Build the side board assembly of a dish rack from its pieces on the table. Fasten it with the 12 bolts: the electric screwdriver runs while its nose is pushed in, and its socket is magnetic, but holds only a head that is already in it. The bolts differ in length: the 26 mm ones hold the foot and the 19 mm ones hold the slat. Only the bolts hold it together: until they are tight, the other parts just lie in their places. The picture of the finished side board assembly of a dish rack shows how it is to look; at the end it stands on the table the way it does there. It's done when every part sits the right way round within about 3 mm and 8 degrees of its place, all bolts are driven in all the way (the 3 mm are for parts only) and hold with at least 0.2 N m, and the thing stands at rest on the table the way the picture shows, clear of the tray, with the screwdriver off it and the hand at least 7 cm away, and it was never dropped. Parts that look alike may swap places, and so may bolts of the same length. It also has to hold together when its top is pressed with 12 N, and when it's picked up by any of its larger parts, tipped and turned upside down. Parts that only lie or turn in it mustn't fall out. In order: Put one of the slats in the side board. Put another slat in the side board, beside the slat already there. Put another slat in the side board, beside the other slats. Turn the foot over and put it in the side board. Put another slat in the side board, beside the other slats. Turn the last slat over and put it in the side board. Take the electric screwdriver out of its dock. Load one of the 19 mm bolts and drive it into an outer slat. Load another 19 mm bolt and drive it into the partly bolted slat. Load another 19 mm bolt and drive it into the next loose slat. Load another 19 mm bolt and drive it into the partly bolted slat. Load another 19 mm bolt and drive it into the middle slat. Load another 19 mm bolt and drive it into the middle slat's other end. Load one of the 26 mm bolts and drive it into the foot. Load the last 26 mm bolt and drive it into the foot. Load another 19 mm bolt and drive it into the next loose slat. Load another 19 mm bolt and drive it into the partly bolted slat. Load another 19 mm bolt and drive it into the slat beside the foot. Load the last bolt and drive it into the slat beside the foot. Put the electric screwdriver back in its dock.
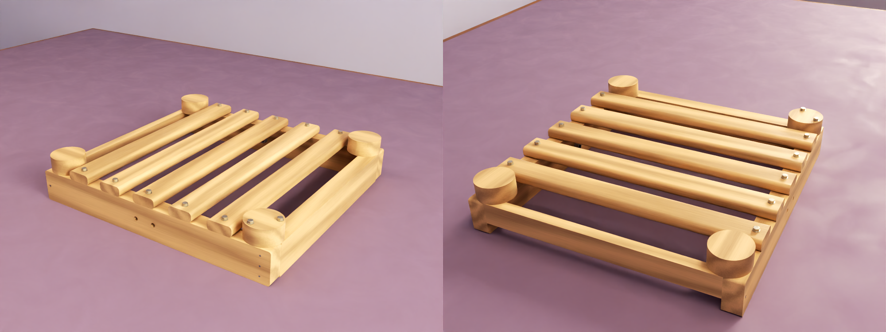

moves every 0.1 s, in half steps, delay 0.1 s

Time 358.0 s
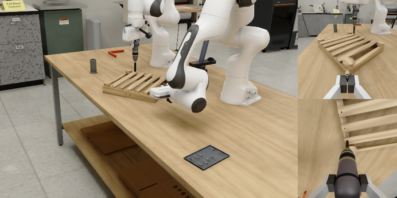C522 R482611722501600500443500418035e530498811 L518632617457502590590500543001e582524601

L491502519
hold
R500504500 L499500502
R500498500
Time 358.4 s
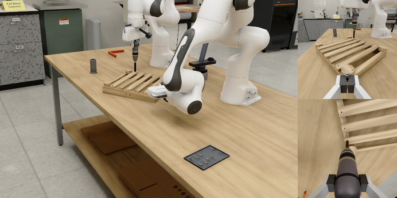C522 R482611722501600500443500418035e530498811 L517633621456500590590500544001e581524601

R500494500500498500500
R500498503500494500500
R500496500500492500500
R500488500
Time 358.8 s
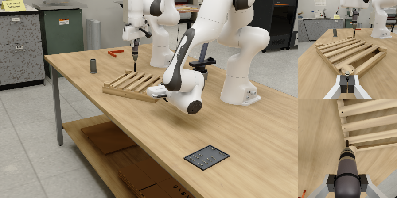C522 R482610722501600500445500416035e530498812 L516633621456500590590500544001e581524601

R500482500
R500480500
R500488500
R500494500
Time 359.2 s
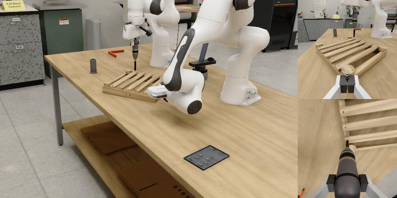C522 R482608722501600500446501416035e531498813 L516633621456500590590500544001e581524601

hold
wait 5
R500494500
R501486498
R504478490
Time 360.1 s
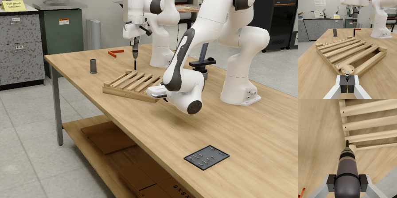C522 R482607723501600500446501416035e531498814 L516633621456500590590500544001e581524601

R508470475500498500500
R515468455
R522468435500496500500
R527474417
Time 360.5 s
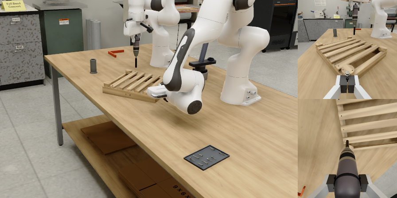C522 R484602717501600500447501415035e531498813 L516633621456500590590500544001e581524601

R530476407500496500500
R534480403498496499500
R537478400497494500500
R535478401
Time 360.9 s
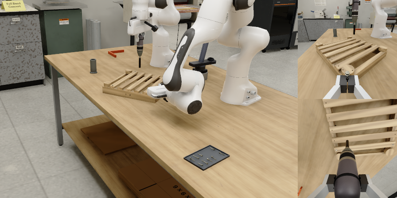C522 R490597699501600501449501414035e526497802 L516633621456500590590500544001e581524601

R534478400499496502500
R534480400498496499500
R535478401498494499500
R533478401
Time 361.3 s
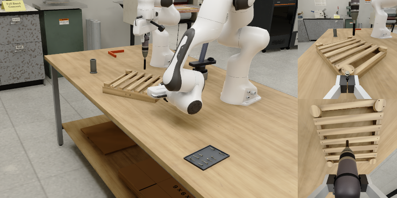C522 R497593678501600501452501412035e520499787 L516633621456500590590500544001e581524601

R534480400497496500500
R535482401497496500500
R535480401499494502500
R534478403
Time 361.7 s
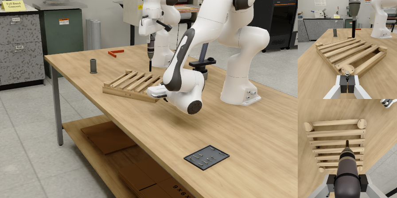C522 R506588654501600500455501411035e513507768 L516633621456500590590500544001e581524601

R531478403498496499500
R533480404498496499500
R530484410497496500500
R529492424497496500500
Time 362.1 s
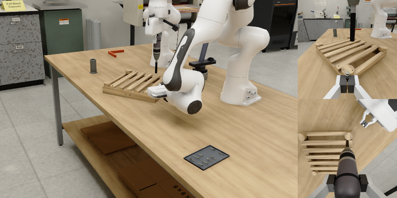C522 R511585637501600501457501410035e511515755 L516633621456500590590500544001e581524601

R519498445
R513504466
R506504484
R502502494
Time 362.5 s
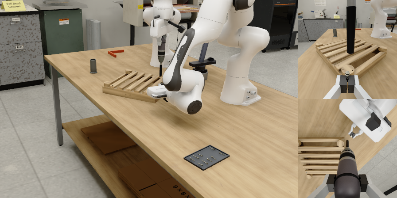C522 R516584624501600500459501409035e512525744 L516633621456500590590500544001e581524601

R498502499
hold
hold
hold
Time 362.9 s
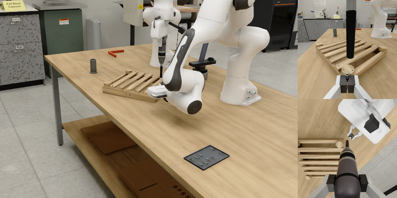C522 R516585624501600500459500409035e512526744 L516633621456500590590500544001e581524601

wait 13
R500500497
R502508491
R503514487
R502518486
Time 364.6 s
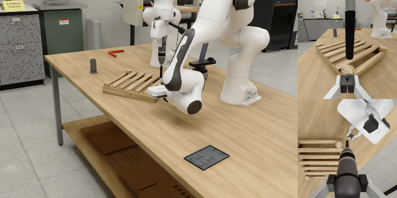C522 R516586623501600500459500409035e512528742 L516633621456500590590500544001e581524601

R501512487
R502508494
R501502498
R500502500
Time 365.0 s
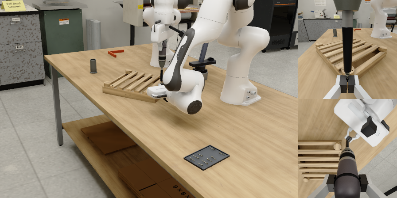C522 R517589621501600500459500409035e512530741 L516633621456500590590500544001e581524601

R499502502
R500502500
R500502500
R500504500
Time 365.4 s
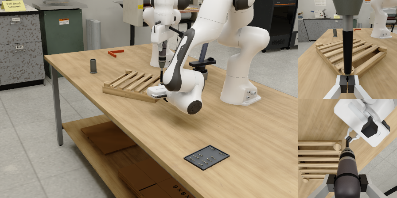C522 R517590621501600500459500409035e512530741 L516633621456500590590500544001e581524601

R500506500
R500510500
R501512498
R501514498
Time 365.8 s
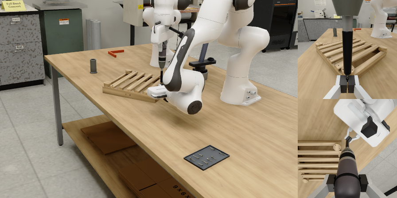C522 R517590621501600500459500409035e512530741 L517633621456500590590500544001e581524601

hold
R500510500
R500504500
R500498500
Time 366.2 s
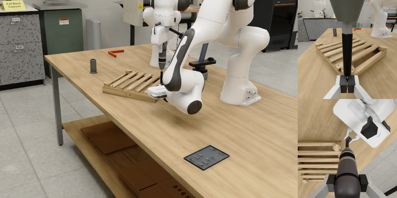C522 R517591620501600500459500409035e512530740 L516633621456500590590500544001e581524601

R500496500
hold
hold
hold
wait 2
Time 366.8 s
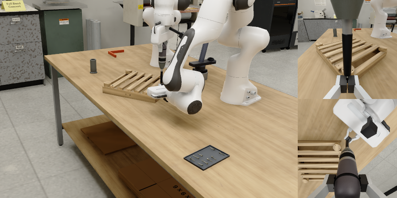C522 R517591620501600500459500409035e512530740 L516633621456500590590500544001e581524601

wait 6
L500498500500500500514
L500498500500500500510
hold
hold
R500494500
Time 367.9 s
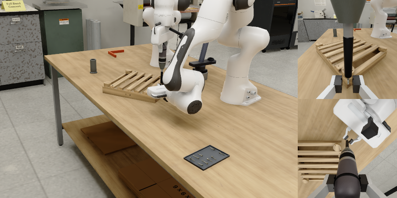C522 R517591620501600500459500409035e512530740 L516633621456500590590500544011e581524601

R500492500 L502502494
R499492502 L506502487
R486492509500504500500 L515500468495500496500
R472494520500510500500 L523496449490500494500
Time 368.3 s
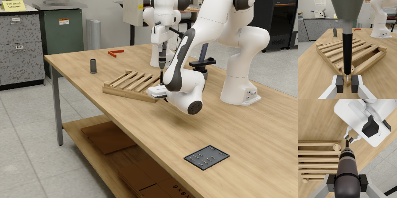C522 R517590620501600500459500409035e512530741 L517633620456500590590500544011e581524601

R449500535500518500500 L531492424481500489505
R432506547500524500500 L538490411472500484500
R420510555500528500500 L538490401466500481500
R416512560501528498500 L539494397463500479497
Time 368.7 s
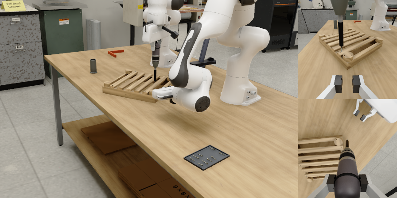C522 R507591627500600499448500414035e509523747 L523632605457515589590498544016e586520603

R412516562503528500500 L541500395462498477500
R408516560500530500500 L541504395462498477500
R409514559500530500500 L541510395462498477500
R411512560500530500500 L541514395462500477500
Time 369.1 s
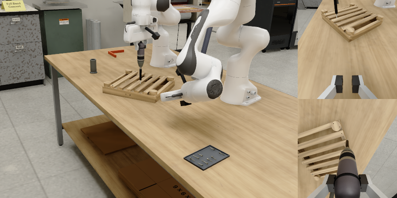C522 R489594640501600499431500427035e506516756 L532631584461544581589496546013e590515607

R419512557502528501500 L541516395460500479500
R424514551502526501500 L539518394460498479500
R443518538501520498500 L539518394460496479500
R458518527500514500500 L542518394460498479500
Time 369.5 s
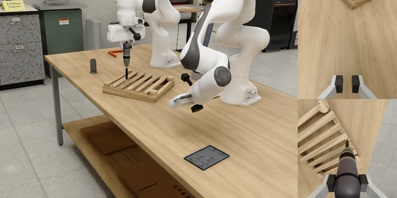C522 R472598651500600499418500443035e503512762 L540634561469570564588495548013e591514607

R481514513 L541522392460498479500
R492506503502502501500 L539528394460498479500
R499502502 L541532395460496479500
L539534394459496477500
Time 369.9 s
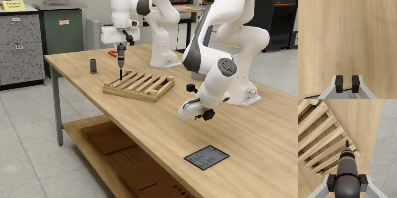C522 R466601655500600499414500449035e502512763 L549639539479588542586496551013e589517605

R500500500 L541538395460496479500
L537540400462498480500
L536542410465498483500
L527542426469498487500
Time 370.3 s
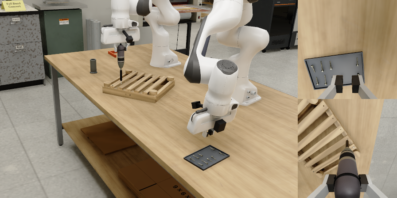C522 R466601655500600500414500449035e502512763 L558646517493598517584497554013e585523600

L519534450479498490500
L511524472487500494500
L502512489
hold
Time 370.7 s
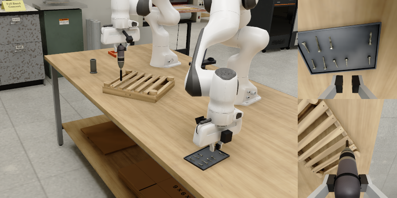C522 R466601655500600500414500449035e502512763 L562652505500600501583499555013e581529596

hold
hold
hold
hold
hold
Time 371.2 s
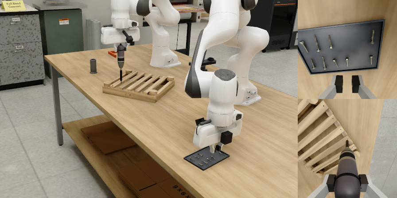C522 R466601655500600500414500449035e502512763 L562653505500600500583500555013e581530595

hold
hold
hold
hold
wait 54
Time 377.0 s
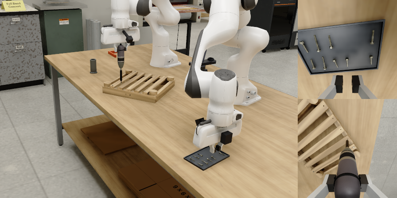C522 R466601655500600500414500449035e502512763 L562653505500600500583500555013e581530595

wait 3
R500500500 L500506500500498500496
R499504502 L500516500
R497508503 L500526500
R496512502 L500530500500498500500
R496512502 L500526500
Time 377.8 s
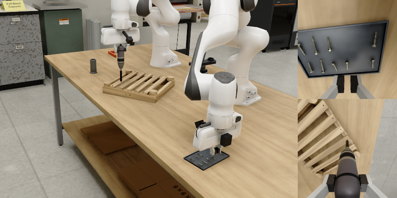C522 R466603655500600500414500449035e501512763 L562656505500600501583500556009e580532594

R499508502 L500520500
R499502502 L500510500
R500500500 L500506500
R500502500 L500506500
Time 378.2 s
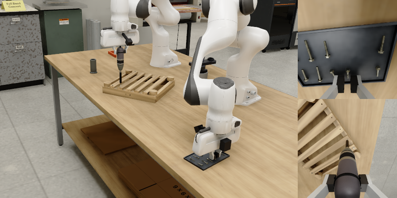C522 R465605655500600500414500449035e501513763 L562660505500600500582500557009e580534593

R500502500
L500504500
R500500500
R500500500500508500500
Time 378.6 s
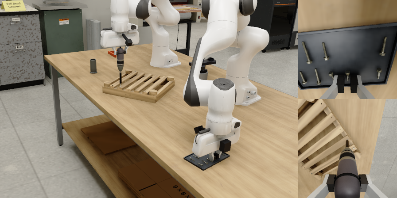C522 R465605656500600500414500449035e501513762 L562661505500600500582500557009e580535592

R500502500500524500500
R500502500500534500500
R500502500500536500500 L500500500
R500500500500536500500
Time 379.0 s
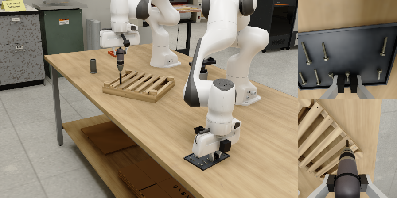C522 R465606656501600500406500465035e501513762 L562661505500600500582500557009e580535592

R500500500500536500500
R500500500500528500500
R501498498502514501500
hold
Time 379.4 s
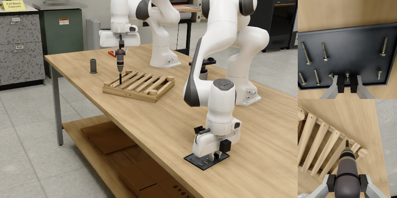C522 R465607656500600500401500486035e502513762 L562661505500600500582500557009e580535592

R500498500
hold
hold
hold
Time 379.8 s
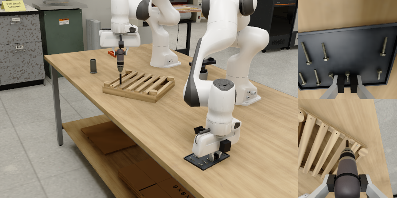C522 R465607655500600500401500488035e502513762 L562661505500600500582500557009e580535592

hold
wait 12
R500500500
R500502500
R500506500
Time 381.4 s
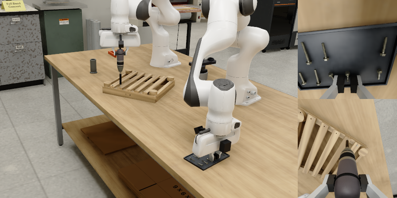C522 R465607655500600500401500488035e502513762 L562661505500600500582500557009e580535592

R500508500
R500510500
R502510501
R502510501
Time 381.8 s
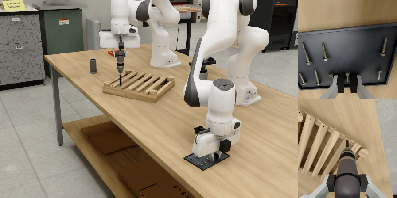C522 R465609655500600500401500488035e501514761 L562661505500600500582500557009e580535592

R502514501
hold
R499512502
hold
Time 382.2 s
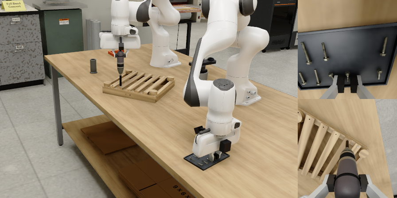C522 R465609655500600500401500488035e501514761 L562661505500600500582500557009e580535592

hold
hold
hold
hold
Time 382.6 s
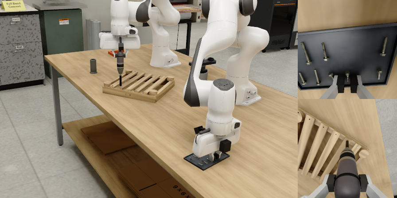C522 R465610655500600500401500487035e501514760 L562661505500600500582500557009e580535592

hold
hold
R500510503
hold
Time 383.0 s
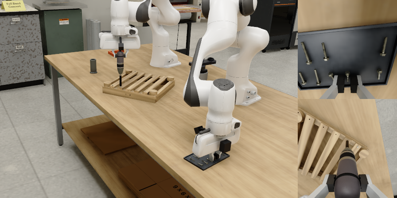C522 R465610655500600500401500487035e501514760 L562661505500600500582500557009e580535592

hold
hold
hold
hold
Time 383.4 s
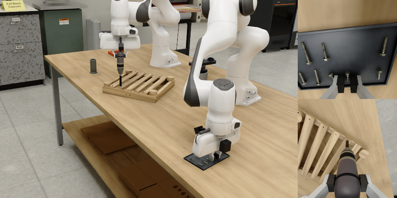C522 R465610655500600500401500487035e501514761 L562661505500600500582500557009e580535592

hold
hold
R499510502
hold
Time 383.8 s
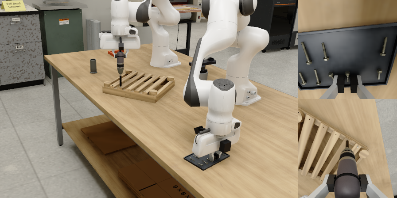C522 R465610655500600500401500487035e501514760 L562661505500600500582500557009e580535592

hold
R500510503
hold
hold
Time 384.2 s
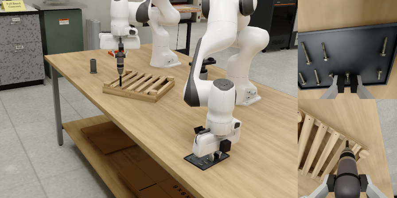C522 R465610655500600500401500487035e501514760 L562661505500600500582500557009e580535592

hold
hold
hold
hold
